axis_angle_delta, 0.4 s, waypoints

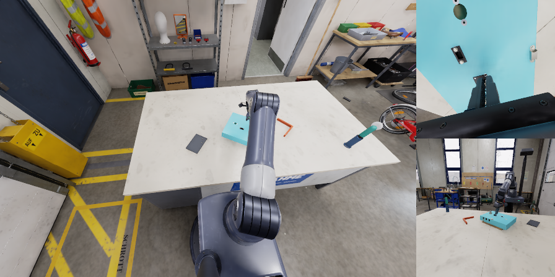R 641 -227 104, -15 -17 -97, 85 -52 -4, 5. Base. Head -6 54. Camera 15 145 843, 58 -6 -81, -10 -99 0

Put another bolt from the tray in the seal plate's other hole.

position: 0.0 0.0 -0.8; rotation: -0.26 -0.96 0.08 0.1; gripper: 0.5
